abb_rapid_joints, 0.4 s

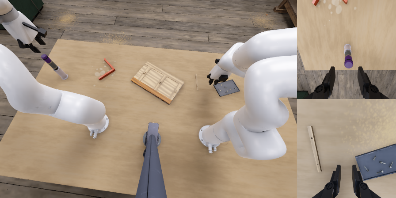R joints 109 16 -109 154 28 35 -28, 399 -355 66, -1 0 -100, 5 -100 0, 25. L joints 8 -14 -49 117 -11 73 -127, 362 639 282, 0 0 -100, -100 1 0, 50. Camera -100 7 785, 41 5 -91, 12 -99 0
T_ROB_R: MoveAbsJ [108.6,16.5,-109.1,153.8,27.9,35.2,-27.8], vmax, fine, tool0;
T_ROB_R: g_MoveTo 25.0;
T_ROB_L: MoveAbsJ [8.2,-13.7,-48.8,117.1,-10.7,72.6,-127.0], vmax, fine, tool0;
T_ROB_L: g_MoveTo 50.0;

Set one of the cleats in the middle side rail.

T_ROB_R: MoveAbsJ [108.6,16.4,-109.2,153.8,27.9,35.2,-27.8], vmax, fine, tool0;
T_ROB_L: MoveAbsJ [7.9,-10.8,-51.7,115.9,-9.1,71.1,-130.5], vmax, fine, tool0;
